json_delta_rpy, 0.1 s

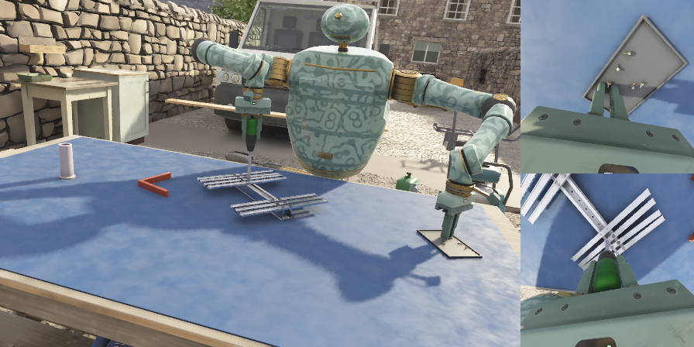R 442 -203 185, 3 4 -100, 41 -91 -3, 34. L 491 423 16, 0 0 -100, 81 -58 0, 11. Base. Camera 1591 231 457, -90 -31 -31, -35 93 9

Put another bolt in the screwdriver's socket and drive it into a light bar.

{"right": {"position": {"x": 1.3, "y": 0.3, "z": 0.1}, "grip": 0.22}, "left": {"position": {"x": -0.2, "y": 0.1, "z": 0.9}, "grip": 0.06}}
